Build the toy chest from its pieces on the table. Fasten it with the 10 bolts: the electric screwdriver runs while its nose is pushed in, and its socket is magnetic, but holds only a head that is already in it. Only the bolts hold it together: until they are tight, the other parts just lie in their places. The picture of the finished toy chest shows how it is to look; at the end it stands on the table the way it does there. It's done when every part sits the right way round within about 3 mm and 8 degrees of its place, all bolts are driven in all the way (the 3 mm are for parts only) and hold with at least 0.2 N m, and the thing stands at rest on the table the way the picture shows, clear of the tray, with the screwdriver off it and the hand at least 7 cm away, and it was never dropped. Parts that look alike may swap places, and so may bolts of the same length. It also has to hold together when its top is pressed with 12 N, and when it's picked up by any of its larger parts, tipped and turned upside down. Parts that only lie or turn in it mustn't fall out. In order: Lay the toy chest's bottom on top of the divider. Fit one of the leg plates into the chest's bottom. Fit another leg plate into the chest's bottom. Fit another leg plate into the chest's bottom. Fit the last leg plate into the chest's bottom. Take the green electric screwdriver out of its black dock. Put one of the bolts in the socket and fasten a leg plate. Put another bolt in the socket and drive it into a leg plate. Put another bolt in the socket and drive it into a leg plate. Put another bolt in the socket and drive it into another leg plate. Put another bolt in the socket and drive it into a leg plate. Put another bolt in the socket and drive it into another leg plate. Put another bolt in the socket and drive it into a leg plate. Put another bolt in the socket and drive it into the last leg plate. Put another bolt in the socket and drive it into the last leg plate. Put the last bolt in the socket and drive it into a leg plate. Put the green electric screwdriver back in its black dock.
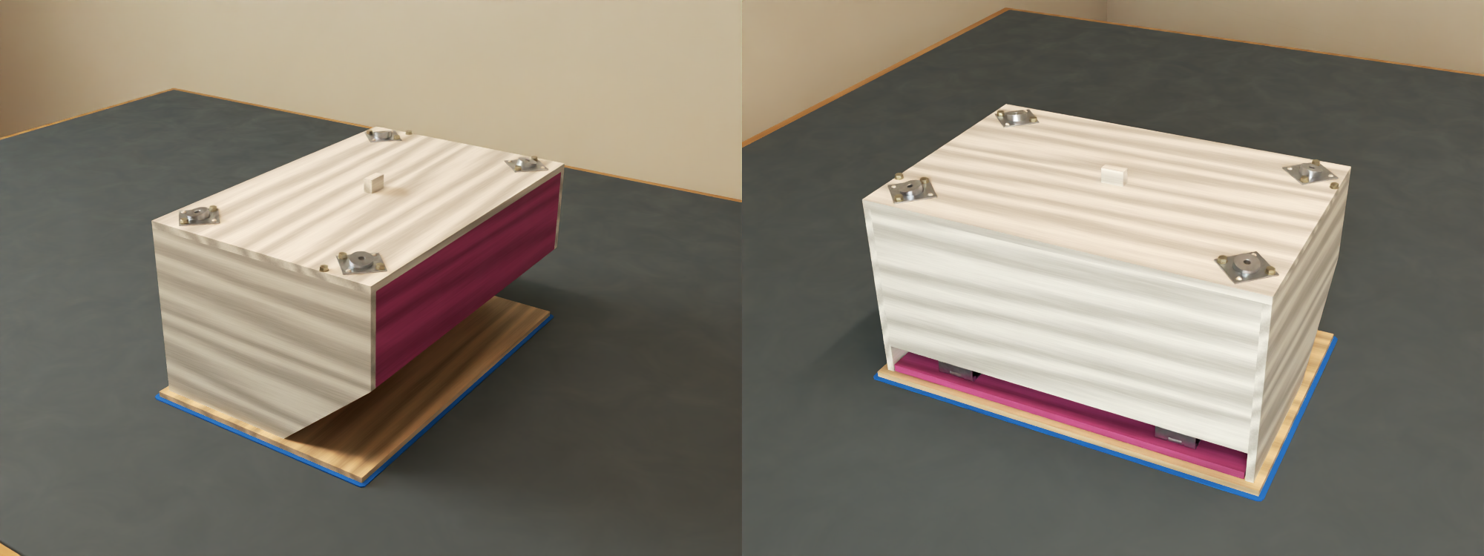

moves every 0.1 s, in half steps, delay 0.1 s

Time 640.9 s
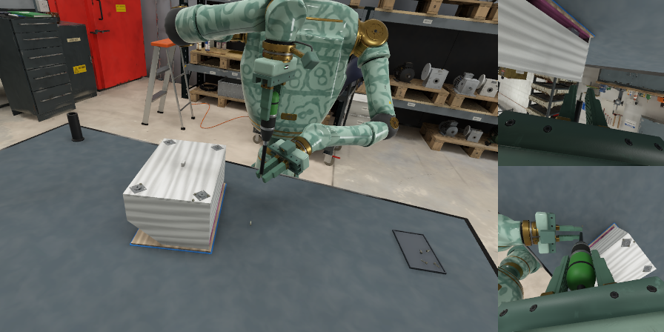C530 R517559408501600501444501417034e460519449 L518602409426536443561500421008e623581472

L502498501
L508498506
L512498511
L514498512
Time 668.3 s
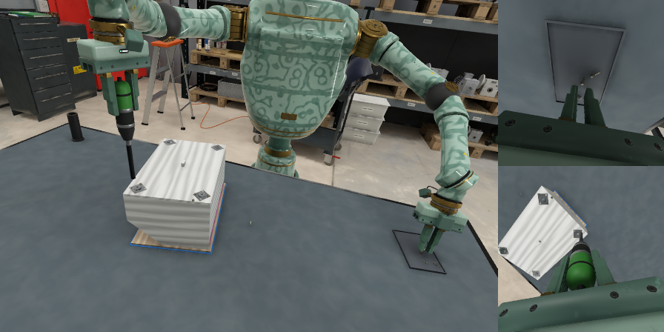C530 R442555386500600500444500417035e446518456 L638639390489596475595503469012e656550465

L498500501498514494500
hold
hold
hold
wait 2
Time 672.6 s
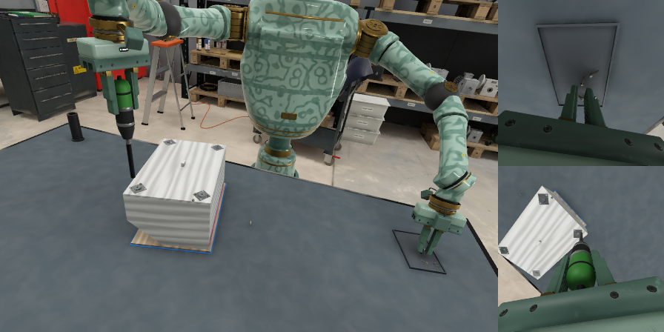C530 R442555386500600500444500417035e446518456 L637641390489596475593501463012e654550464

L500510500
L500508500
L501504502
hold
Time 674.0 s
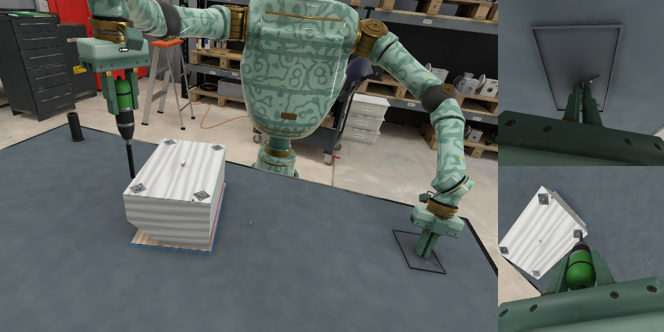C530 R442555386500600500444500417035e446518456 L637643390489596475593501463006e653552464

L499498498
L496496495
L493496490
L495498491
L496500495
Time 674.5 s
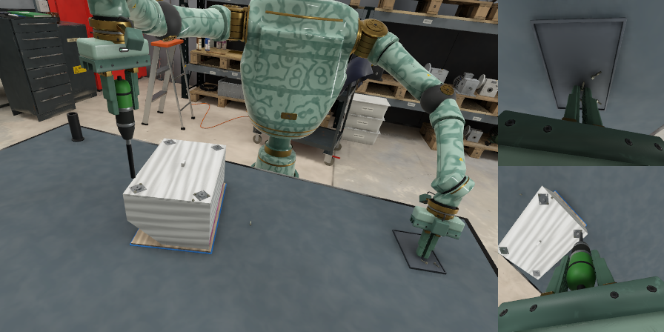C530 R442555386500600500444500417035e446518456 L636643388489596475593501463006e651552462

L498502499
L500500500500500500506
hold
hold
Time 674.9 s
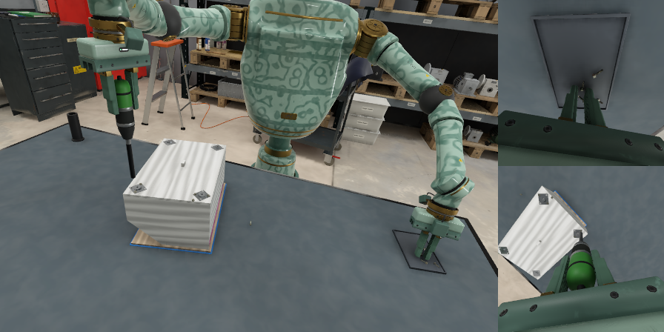C530 R442555386500600500444500417035e446518456 L636643388489596475593501463012e651552462

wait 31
L500496500
L500488500
L502484499499494498500
L504486499499480496500
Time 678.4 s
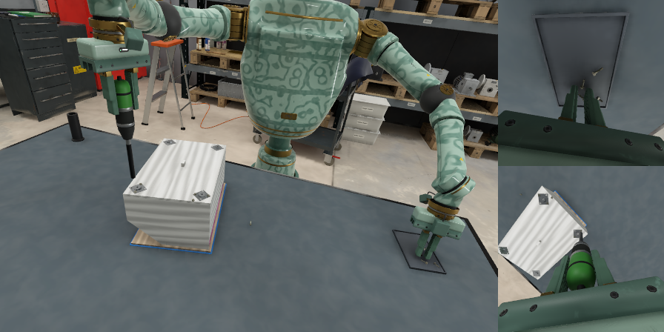C530 R442555386500600500444500417035e446518456 L636641387491596475594500467012e652551462

L505490496501470496500
L507494496499464496500
L507496496499462496500
L508496493496462495500
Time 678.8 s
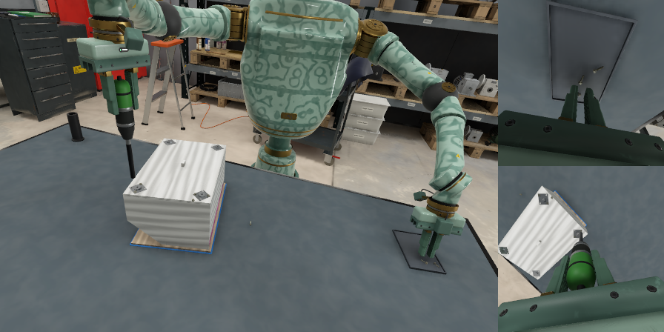C530 R442555386500600500444500417035e446518456 L638640386500596473599497489012e652549461

L508496493496464495500
L509496495496464495500
L508496493494462495500
L508496493493462496500
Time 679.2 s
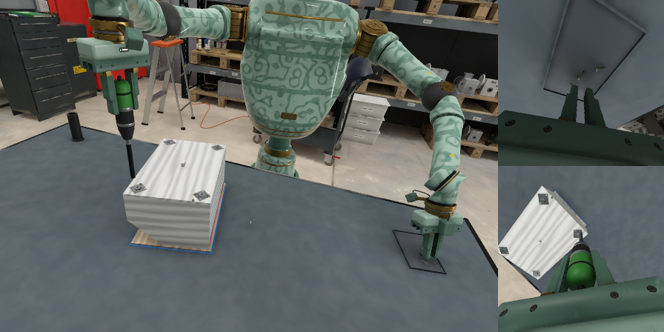C530 R442555386500600500444500417035e446518456 L640640384511595472598494517012e650549459

L508498493493464496500e490496488
L509498495491464497500
L509496495490462495500
L508494493490462495500
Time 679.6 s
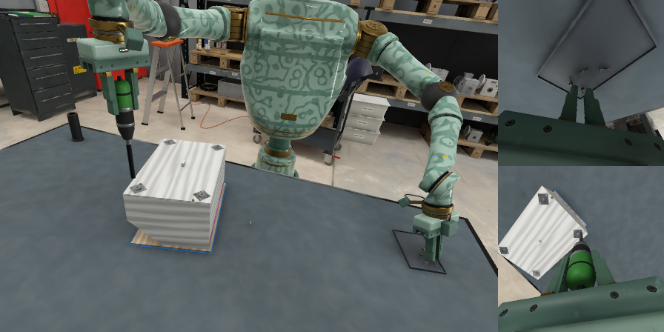C530 R442555386500600500444500417035e446518455 L642640383522593470590493543012e648549458

L508496493489464497500
L509498495487464498500
L509498495486464496500
L509498495486466496500
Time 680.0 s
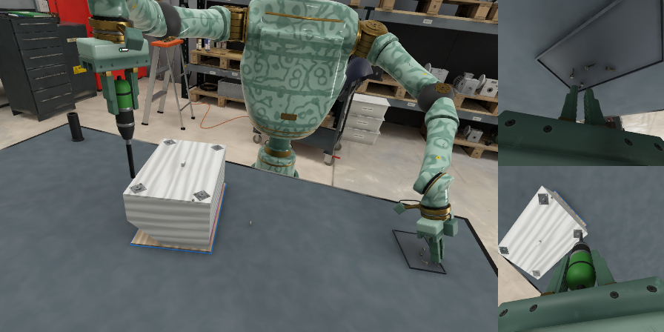C530 R442555386500600500444500417035e446518455 L644639381532590469575496566012e644550456

L507498496486468496500
L507498496489474497500
L505498496493484498500
L504498499498492499500
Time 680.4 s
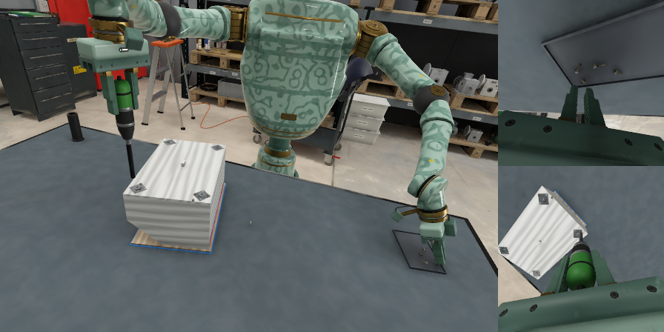C530 R442555386500600500444500417035e446518455 L645639380540586469561500579012e641551455

hold
L499500502
hold
hold
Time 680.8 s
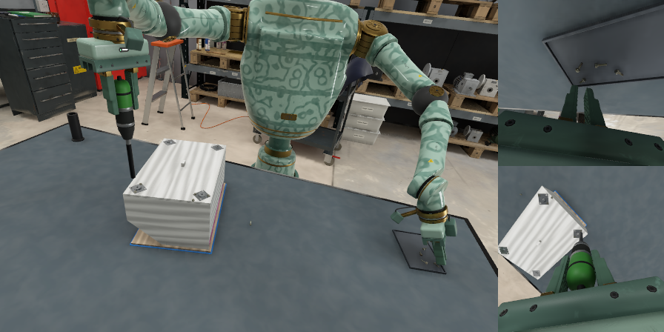C530 R442555386500600500444500417035e446518455 L645639380540586469560500580012e641552455

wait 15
L501500502
L501506502
L499512502
L499514502
L502512501
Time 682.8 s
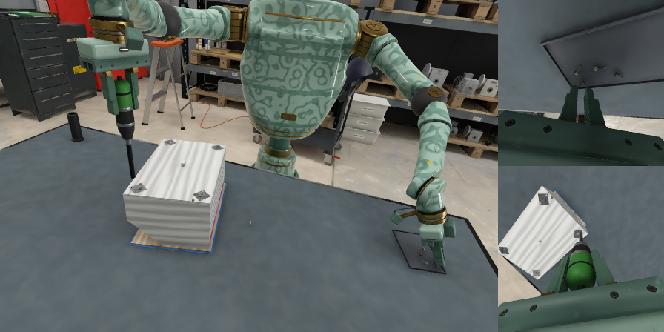C530 R442555386500600500444500417035e446518455 L645641380540586469560500580012e639553455

L501510502
L500508500
hold
hold
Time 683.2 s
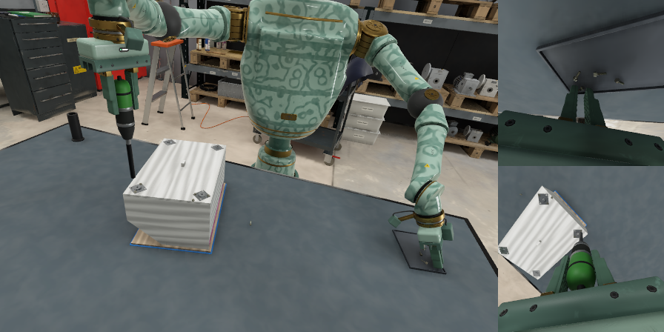C530 R442555386500600500444500417035e446518455 L645643380540586469560500580012e638554455

hold
hold
L501502502500500500495
hold
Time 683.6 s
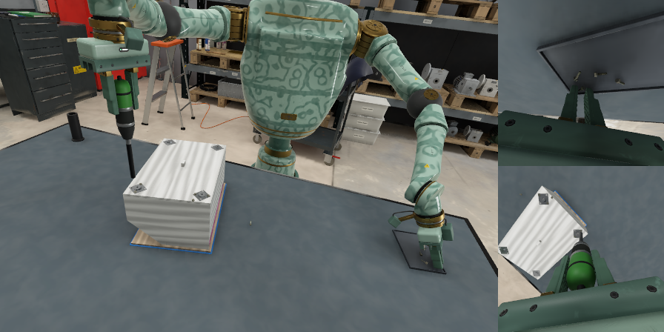C530 R442555386500600500444500417035e446518455 L645643380540586469560500580007e638554455

hold
hold
L502502501500500500497
hold
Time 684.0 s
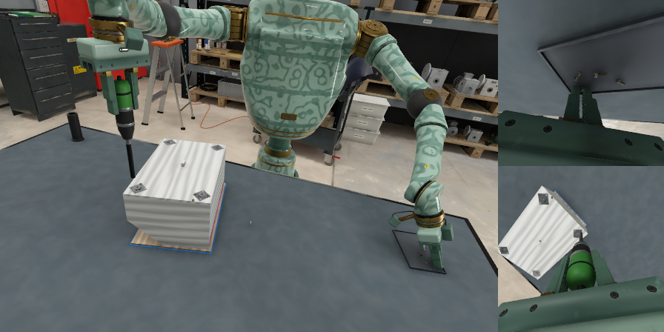C530 R442555386500600500444500417035e446518455 L645643380540586469560501580006e638554455

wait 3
L501500504
L501498504
L495498504
L489498505e499492496
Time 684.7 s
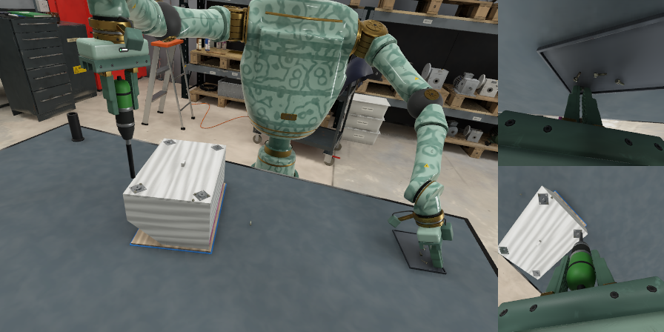C530 R442555386500600500444500417035e446518455 L645643380540586469560500580006e639554455

L487498506
L492500502
hold
L501500502500500500506
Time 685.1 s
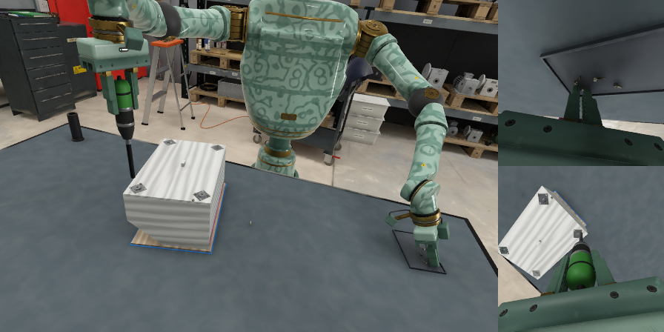C530 R442555386500600500444500417035e446518455 L643643381540586469560500580006e638553454

L501500502
hold
hold
hold
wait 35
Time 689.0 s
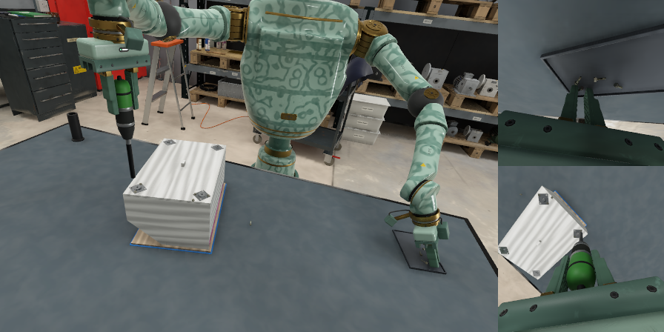C530 R442555386500600500444500417034e446518455 L643643381541586469560500580012e638553455

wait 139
L501498502
L501490502
L496480501500502500497
L486468502502508501500
L469466507506516505500
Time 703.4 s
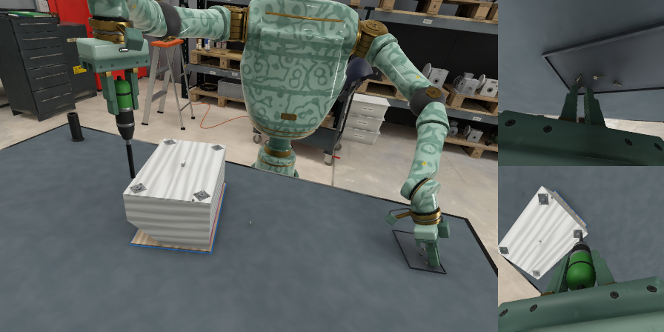C530 R442555386500600500444500417034e446518455 L642640381540586469561500579012e641551455

L445470511508524506500
L422480513508530506500
L409490515508534506500
L405500519508534506500e487496491
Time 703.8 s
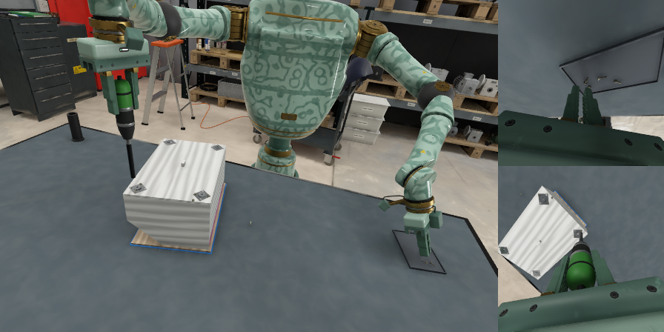C530 R442555386500600500444500417034e446518455 L629635383530589467575499566008e644548455

L403506519508534506500
L407512518506532506500
L419516516506530506500
L435518514504526505500
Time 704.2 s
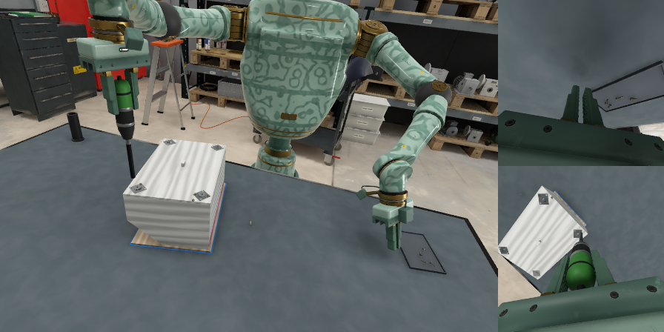C530 R442555386500600500444500417034e446518455 L607637387517592466590500543008e639549453

L457516511501518504500
L477514507501510502500
hold
hold
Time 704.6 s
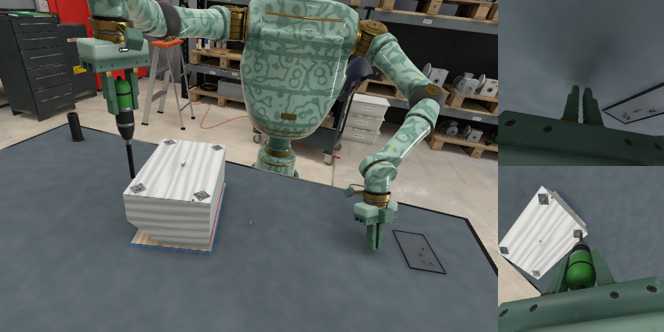C530 R442555386500600500444500417034e446518455 L601640389513593465594500535008e636551453

hold
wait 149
L502496501
L508488500500498500500
L520476496498494499500
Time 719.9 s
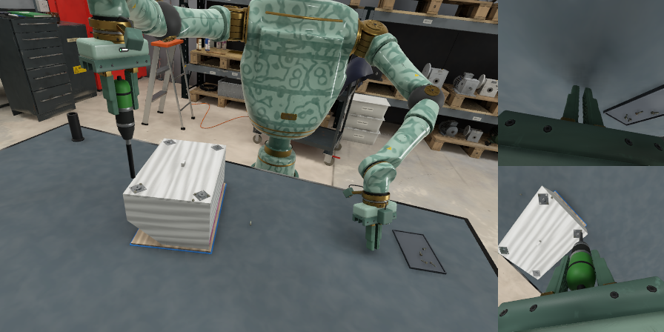C530 R442555386500600500444500417034e446518455 L601640389513593465594501535008e637551453

L536464493497492497500e525474501
L557458489495488497500
L576456483493486498500
L590464481493484496500
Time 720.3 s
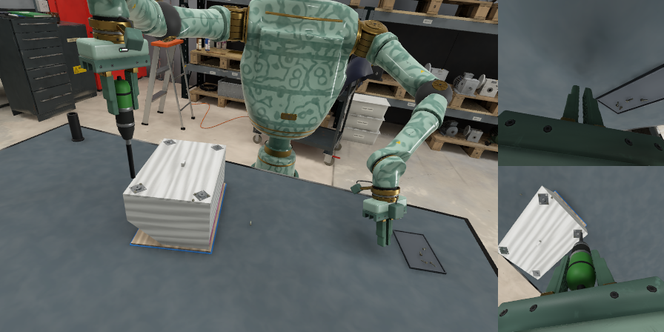C530 R442555386500600500444500417034e446518455 L610632386516592463591500542008e645545454

L598474478494484494500
L598492478492484494500e524490511
L598510478493484496500
L586528482493484496500
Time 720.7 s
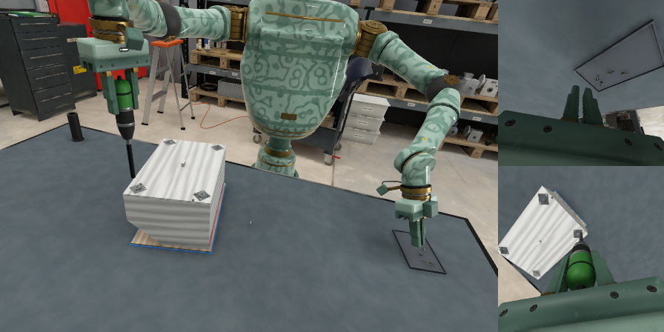C530 R442555386500600500444500417034e446518455 L633629381525589461584500554008e650544457

L563542487493486496500
L538544493493490498500
L516534499495494497500
L504522501
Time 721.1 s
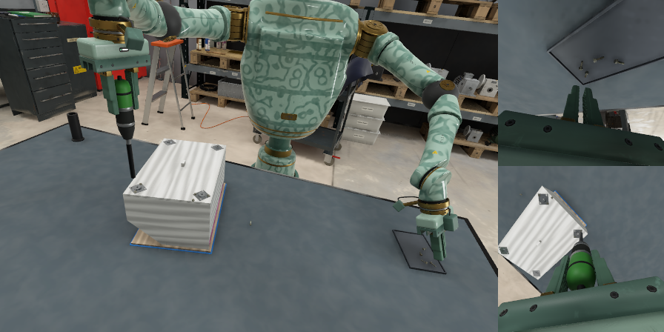C530 R442555386500600500444500417034e446518455 L643638379530586459580500560008e647549458

hold
L501502502
hold
hold
hold
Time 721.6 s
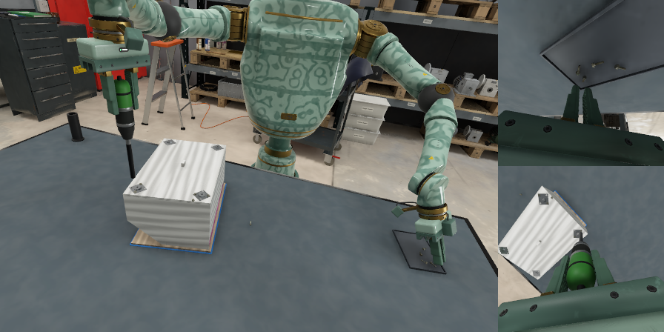C530 R442555386500600500444500417034e446518455 L643639379530586459580500560008e646550458

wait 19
L501504502
L501510502
L498514501
L498512501
L501510502
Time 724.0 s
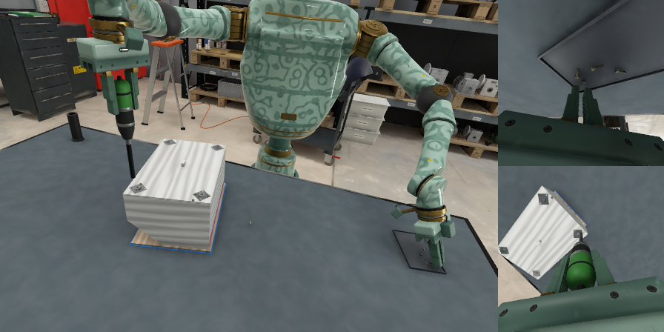C530 R442555386500600500444500417034e446518455 L643642379530586459580500560008e645552457

L502510501
hold
hold
hold
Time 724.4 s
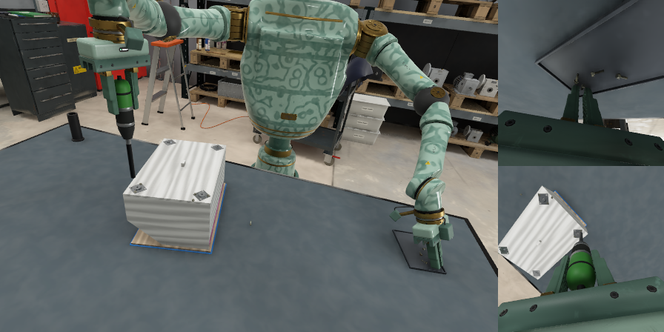C530 R442555386500600500444500417034e446518455 L643643379530586459580500560008e644553457

hold
hold
L501502502500500500492
hold
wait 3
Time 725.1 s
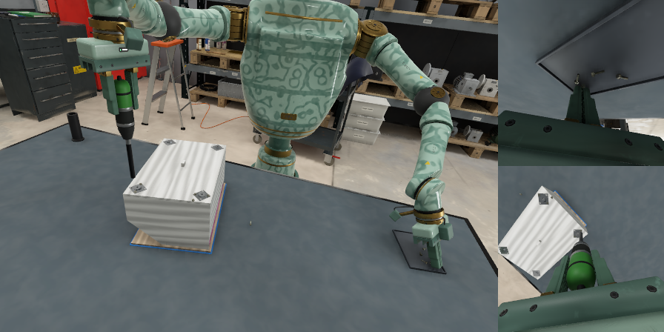C530 R442555386500600500444500417034e446518455 L643643379530586459580501560002e644553457

hold
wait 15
L502496501
L502486501
L499472502500498506500
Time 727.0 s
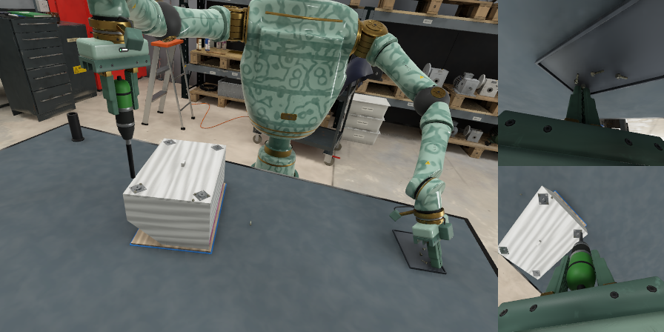C530 R442555386500600500444500417034e446518455 L643641379530586459580501560002e645552458

L495458504500494513500
L483444507501492523500e538460507
L471434513503490530500
L456432520504488534500
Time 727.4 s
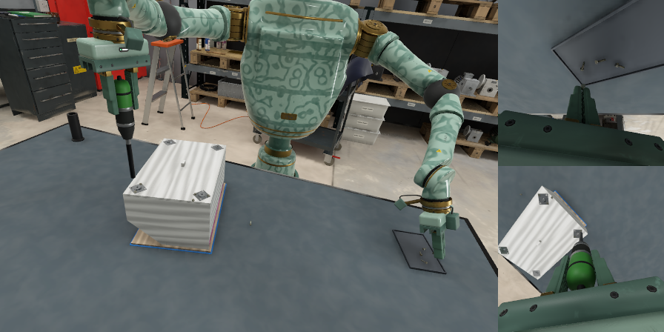C530 R442555386500600500444500417034e446518456 L640631380520590461576512565002e653544460

L443436526507486536500
L433444529507484536500
L428452530509484535500
L423460534511486536500
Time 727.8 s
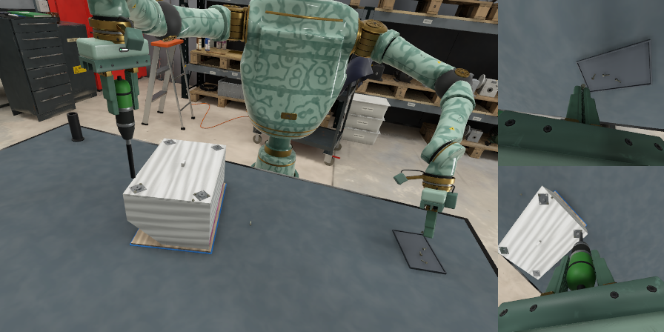C530 R442555386500600500444500417034e446518456 L627619386501594466563526573002e659539463

L419464535511486536500
L417468538513486536500e509488503
L418472540512486534500
L416474540514486533500
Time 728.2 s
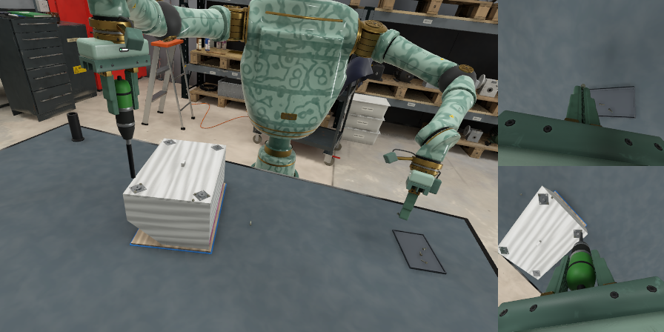C530 R442555386500600500444500417034e446518455 L610612394480594473547534581002e661537464

R501496502 L416476538517486535500
L416478538519486534500
L414480539518486532500
L412482540518486532500
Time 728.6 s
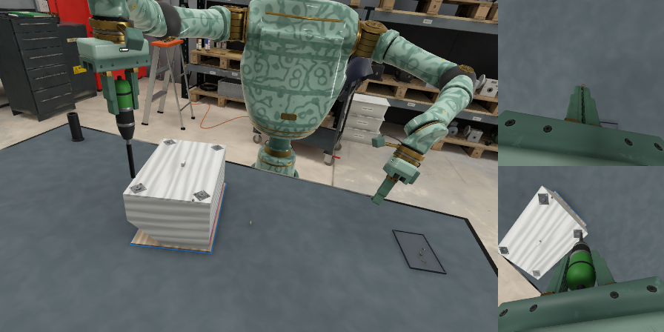C530 R442555386500600500444500417034e446518456 L590608402458589482528532591002e661538464

L414484539520488531500
L416484538522488531500
L416486538522488531500
L413488537523488528500
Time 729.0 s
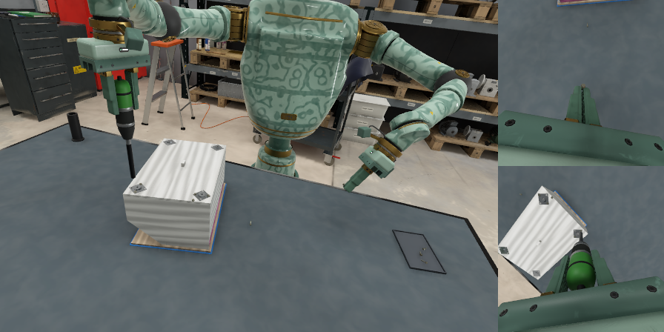C530 R442555386500600500444500417034e446518456 L574605409443581490515523596002e658542462

L413490537523490528500
L417490536523492528500e474522489
L423492534525492526500
L439492525519494519500
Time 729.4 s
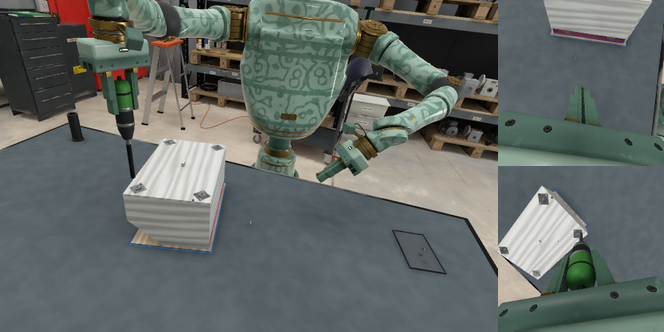C530 R442555386500600500444500417034e446518456 L554603417427568500505505600002e652547459

L459494517512496513500
L478496509507498508500
hold
hold
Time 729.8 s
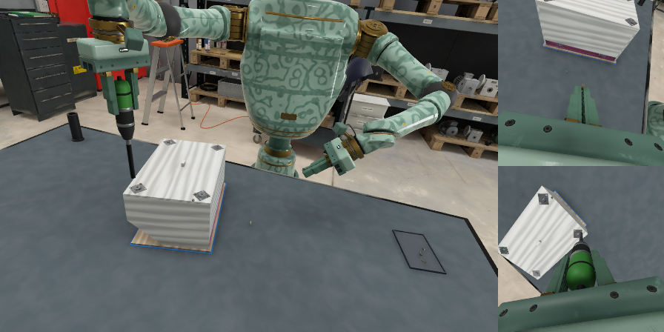C530 R442555386500600500444500417034e446518456 L550603419424564502503501600002e649549459

hold
hold
hold
hold
hold
L501498502
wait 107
R501492502
R501486502
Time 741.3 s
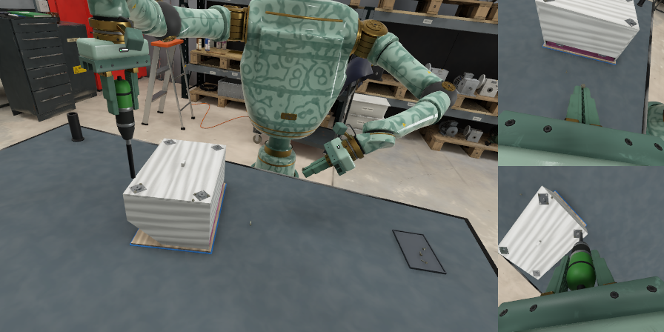C530 R442555386500600500444500417034e446518456 L550603419424564502503501600002e649549459

R501476502
R501470502
R501472502
R501478502
